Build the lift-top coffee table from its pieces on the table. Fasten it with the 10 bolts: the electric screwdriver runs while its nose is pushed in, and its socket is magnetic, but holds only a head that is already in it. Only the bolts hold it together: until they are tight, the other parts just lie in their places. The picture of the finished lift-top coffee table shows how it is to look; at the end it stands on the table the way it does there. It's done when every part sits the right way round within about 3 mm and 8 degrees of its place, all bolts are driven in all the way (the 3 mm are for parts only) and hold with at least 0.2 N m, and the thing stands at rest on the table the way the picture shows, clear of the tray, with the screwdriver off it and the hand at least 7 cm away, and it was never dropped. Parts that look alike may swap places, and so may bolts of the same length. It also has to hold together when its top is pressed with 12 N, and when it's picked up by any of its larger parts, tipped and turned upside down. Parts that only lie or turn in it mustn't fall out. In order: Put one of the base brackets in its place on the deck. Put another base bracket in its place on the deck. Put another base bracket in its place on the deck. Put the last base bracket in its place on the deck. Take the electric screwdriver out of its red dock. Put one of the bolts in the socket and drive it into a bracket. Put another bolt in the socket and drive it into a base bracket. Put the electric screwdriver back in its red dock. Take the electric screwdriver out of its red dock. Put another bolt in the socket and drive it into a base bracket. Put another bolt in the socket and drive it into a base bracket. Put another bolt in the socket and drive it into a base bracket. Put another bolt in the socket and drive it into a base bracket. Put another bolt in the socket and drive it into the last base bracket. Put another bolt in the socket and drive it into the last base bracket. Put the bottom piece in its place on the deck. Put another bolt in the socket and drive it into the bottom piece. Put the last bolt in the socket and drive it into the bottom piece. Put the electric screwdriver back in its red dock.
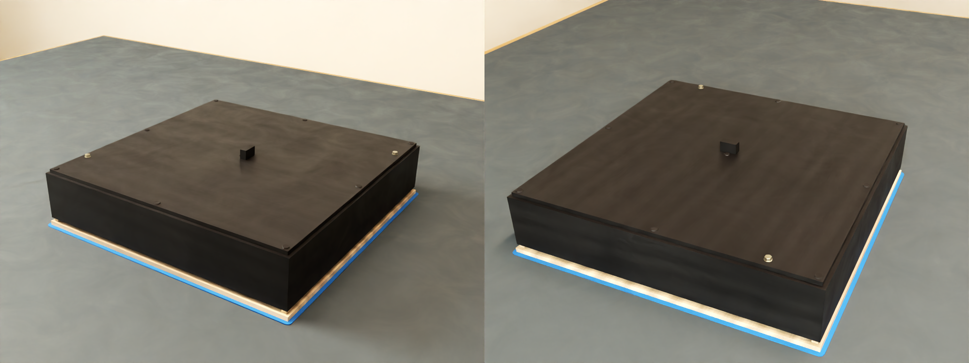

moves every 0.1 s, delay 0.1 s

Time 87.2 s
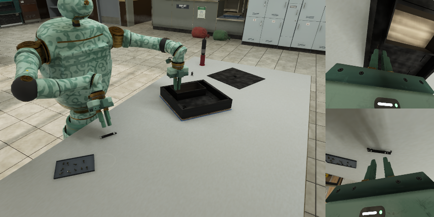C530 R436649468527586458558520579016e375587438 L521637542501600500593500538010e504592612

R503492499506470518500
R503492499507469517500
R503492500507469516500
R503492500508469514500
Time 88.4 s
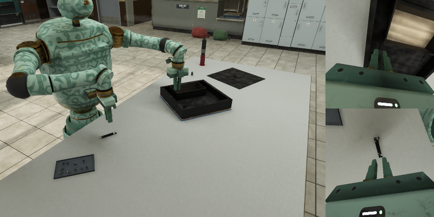C530 R440641468501600501447500585016e373583436 L521637542501600500593500538010e504592612

R499500501
hold
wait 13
R499500500
R498503499
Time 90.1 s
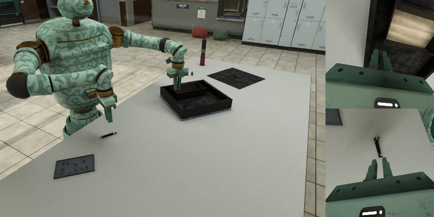C530 R440642468501600501448500585016e373583436 L521637542501600500593500538010e504592612

R496508499
R494513498
R492517496499499501500
R490522495
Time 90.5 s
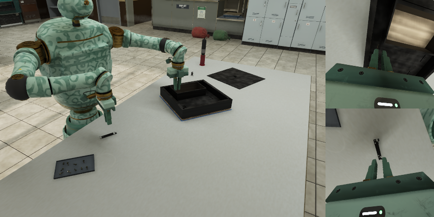C530 R438645467501600501448500585016e372586436 L521637542500600500593500538010e504592612

R490524496500500500500
R492522498
R495518499
R497514499
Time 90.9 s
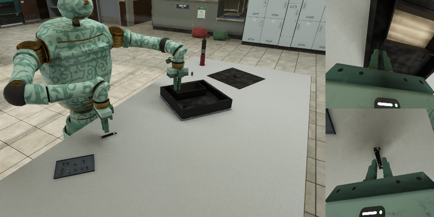C530 R434655465500600501447499585016e368592436 L521637542501600500593500538010e504592612

R499511500
R500508500
R500505500
R500503500
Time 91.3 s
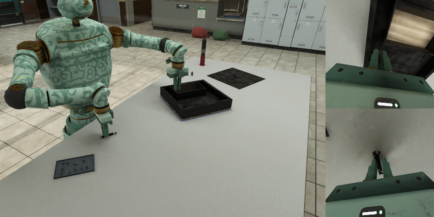C530 R434661465500600501447499585016e368595437 L521637542501600500593500538010e504592612

R499503500
R499502500
hold
hold
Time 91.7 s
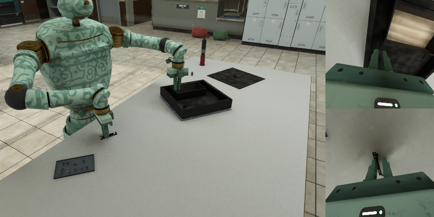C530 R434662465501600501447500585016e367596437 L521637542501600500593500538010e504592612

R500501500500500500493
R501500498
R501500498500500500492
R501500498
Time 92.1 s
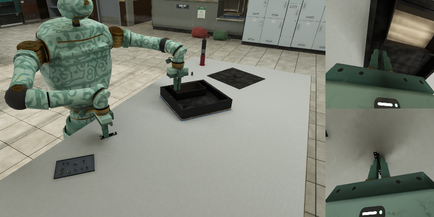C530 R434661464501600500447500585000e368596437 L521637542501600500593500538010e504592612

hold
hold
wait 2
R500500500
R500497500
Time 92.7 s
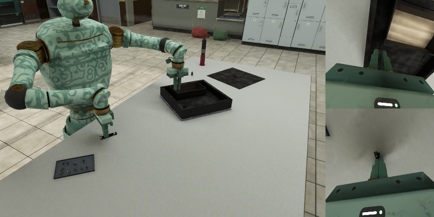C530 R434661464501600500447500585000e368596437 L521637542501600500593500538010e504592612

R500492500
R500483500
R499478500
R499477500
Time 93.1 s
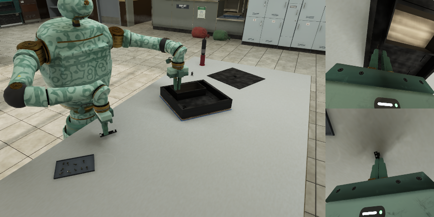C530 R435656464501600500447500585000e368593436 L521637542501600500593500538010e504592612

R500479500
R500484501
R499491501
R499496500
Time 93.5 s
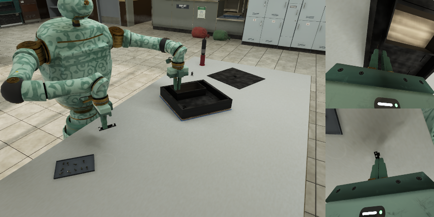C530 R434649464501600500447500585000e368588435 L521637542501600500593500538010e504592612

hold
R500499500
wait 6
R500497500
R500493500
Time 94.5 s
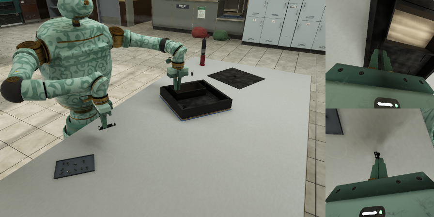C530 R434648464501600500447500585000e368587435 L521637542501600500593500538010e504592612

R499487501
R499481501
R499478500
R500478500
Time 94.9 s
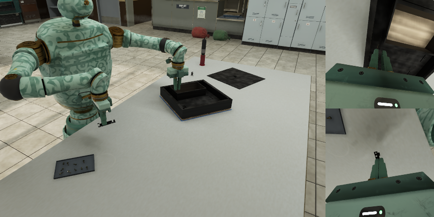C530 R434643464501600500447500585000e368584435 L521637542501600500593500538010e504592612

R500482501
R500487501
R500493500
hold
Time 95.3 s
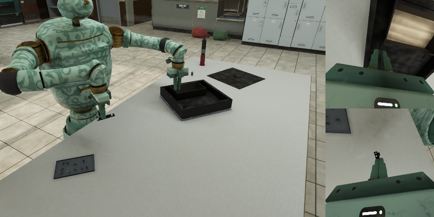C530 R434635464501600500447500585000e368579434 L521637542501600500593500538010e504592612

hold
hold
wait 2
B499506507
B498518519
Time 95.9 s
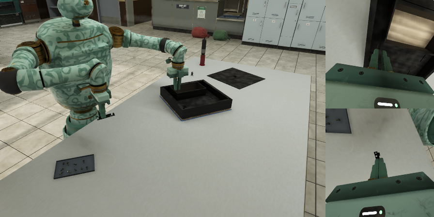C530 R435634464501600501447500585000e368578434 L521637542501600500593500538010e504592612

B497529532
B496539544
L500500501499500500500 B495545551
B494547553
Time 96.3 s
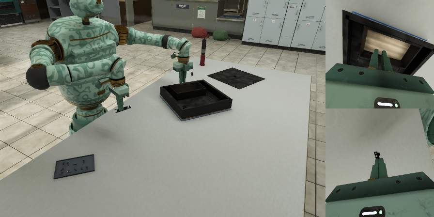C530 R455635484501600501438500578000e388578445 L532637572501600500588499548010e507592634

B495546551
B496542546
B496533536
B498521523
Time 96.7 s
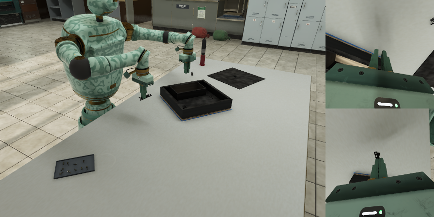C530 R478634514500600500427500568000e418578466 L541638612501600499580500561010e507592672

B500510511
B502511513
B504523527
B507537542
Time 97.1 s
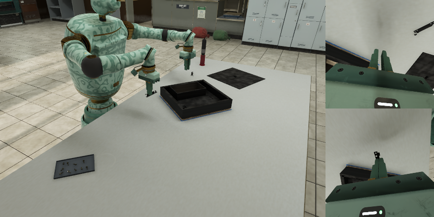C530 R485635523501600501423500564000e429578474 L543637624501600500576499565010e506592685

B509548554
B509552559
B509551558
R498498500 B508545551
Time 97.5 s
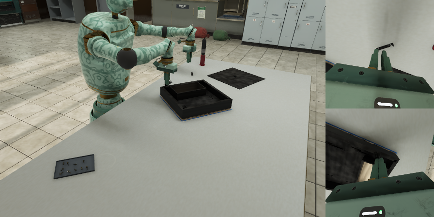C530 R510635560500600501414500551000e460578499 L550638669501600500564500576010e503592718

B506535540
B504520523
B502509510
B504508510
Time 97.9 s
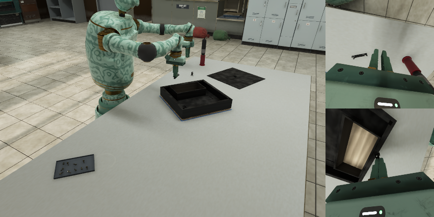C530 R521634583500600500409500542000e481578521 L550638696501600499556500583010e497592744

B509515519
B513523529
B515530537
B517534542
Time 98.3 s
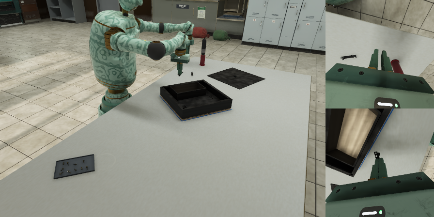C530 R528634595500600501407500537000e492578531 L551637709501600500552499586010e496592755

B519536545
B519536545
B518535543
B516531538
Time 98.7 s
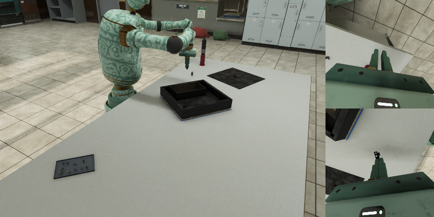C530 R544634630500600501402500522000e515578558 L549638747501600500538500592010e489592781

B512524530
B508516520
B504508510
hold
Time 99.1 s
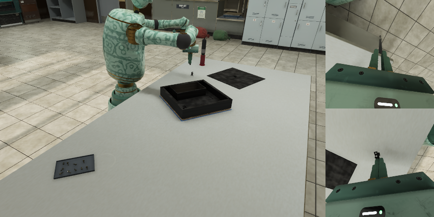C530 R550634650500600501401500514000e529578579 L546638766501600500531500595010e482592798

hold
hold
hold
hold
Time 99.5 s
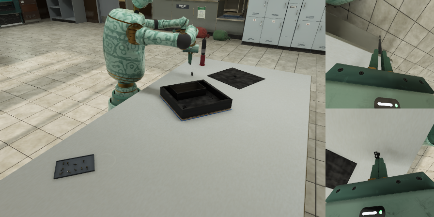C530 R550634650500600501401500514000e530578580 L546637766501600500531500595010e481592798

hold
hold
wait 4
R500499499
R501499494500499500500
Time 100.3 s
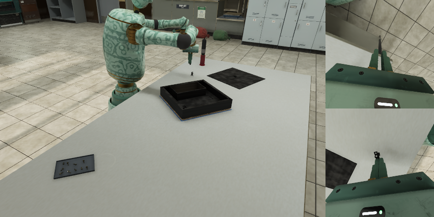C530 R550634650500600501401500514000e530578580 L546637766501600500531500595010e481592798

R503500486500498500500
R506501475500497500500
R509500465500495500500
R511500457500494500500
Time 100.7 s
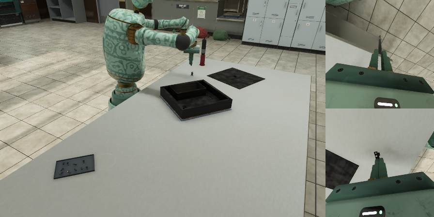C530 R552634644500600501401500511000e527579575 L546637766501600500531500595010e481592798

R512500452500494500500
R513501450500494500500
R513501450500493500500
R513500449499493500500
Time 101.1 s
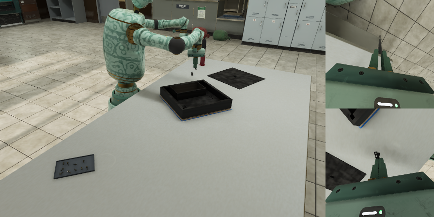C530 R557635623500600501400500502000e518580561 L546637766501600500531500595010e481592798

R514500449499493500500
R514501448500493499500
R513502448500493499500
R513501448499493500500
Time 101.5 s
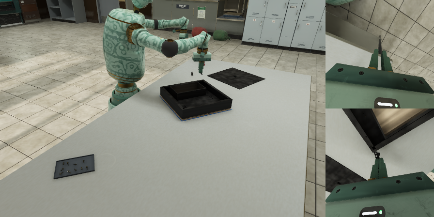C530 R563635603500600501400500492000e508582552 L546637766501600500531500595010e481592798

R513500450499493500500
R513500450500494499500
R513501449500494499500
R513501449499493500500
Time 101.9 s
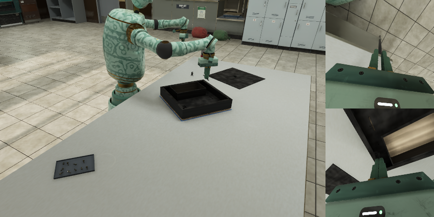C530 R570636578500600501402500480000e503582548 L546637766501600500531500595010e481592798

R514500450499493500500
R514501450499493499500
R513501451499493499500
R512500456499494499500
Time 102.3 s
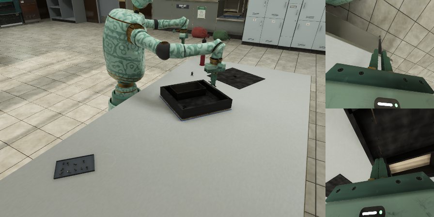C530 R575637555499600501405500470000e503583548 L546637766501600500531500595010e481592798

R510500465499495499500
R508499475499497499500
R505499485499498500500
R503499494
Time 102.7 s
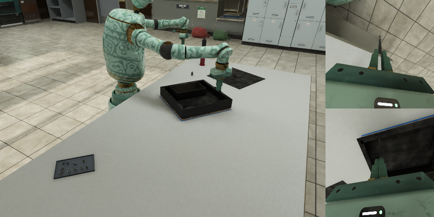C530 R579637539500600501407500463000e508584552 L546637766501600500531500595010e481592798

hold
hold
hold
hold
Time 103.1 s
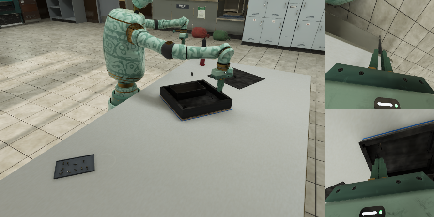C530 R580637537499600500407500462000e509584553 L546637766501600500531500595010e481592798

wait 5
R499501500
R498504499
R498508499
R498513499501500499500
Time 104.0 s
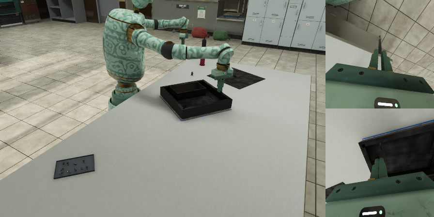C530 R580638537499600500407500462000e509584553 L546637766501600500531500595010e481592798

R497519499
R497523499
R498523499
R499521499e501505502
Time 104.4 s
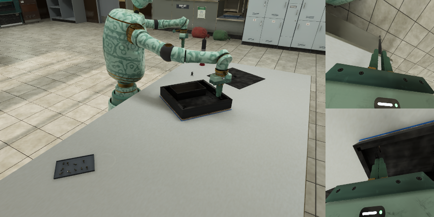C530 R579646537500600501407501462000e508587552 L546637766501600500531500595010e481592798

R499517500
R500514500
R500510500
R500506500
